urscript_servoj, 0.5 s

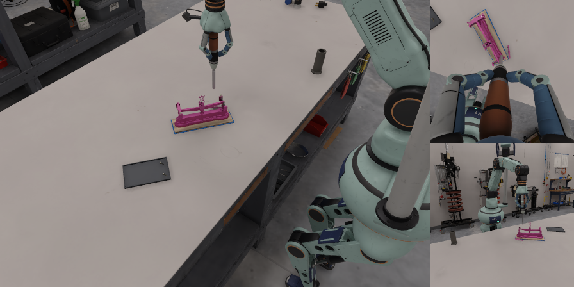R joints -2 28 75 0 67 97, 562 21 267, 1 0 -100, -8 -100 0, 22, tips 0 -25 144, 15 7 142, -15 7 142. Torso joints 253. Base. Camera -11 782 836, 41 -55 -73, -80 -60 -1
servoj([-0.0371, 0.4855, 1.3157, -0.0037, 1.1668, 1.6885])
rq_move(215)
set_thumb([0.000, -0.025, 0.144])
set_index([0.015, 0.007, 0.142])
set_middle([-0.015, 0.007, 0.142])
set_torso([0.253])
set_base([0.000, 0.000, 0.0000])

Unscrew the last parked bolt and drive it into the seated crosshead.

servoj([-0.0111, 0.4606, 1.4090, -0.0045, 1.1000, 2.3158])
rq_move(242)
set_thumb([-0.001, 0.004, 0.128])
set_index([-0.004, -0.008, 0.128])
set_middle([0.004, -0.013, 0.125])
